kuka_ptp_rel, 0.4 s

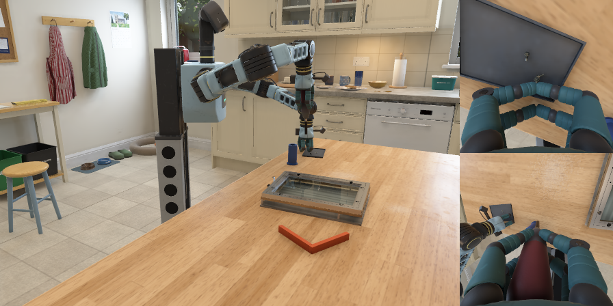R joints 118 51 -99 113 -68 78 -7, 445 -125 275, 13 26 -96, -35 -89 -29, 6, tips 19 -10 129, 19 12 128, -19 10 128, -19 -11 129. L joints 75 32 -93 87 77 -78 148, 498 122 6, 0 0 -100, 2 -100 0, 0, tips 19 5 108, 19 -5 108, -19 -5 108, -19 5 108. Torso joints 635. Base. Camera 198 -1501 485, -4 96 -28, 100 3 -1

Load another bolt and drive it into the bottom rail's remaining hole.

R: PTP_REL {A1 -0.06, A2 -0.02, A3 -0.03, A4 -0.10, A5 -0.01, A6 -0.02, A7 -0.09}
R: GRIP(0.0)
L: PTP_REL {A1 -0.71, A2 5.37, A3 -1.38, A4 8.21, A5 -2.06, A6 1.04, A7 -10.06}
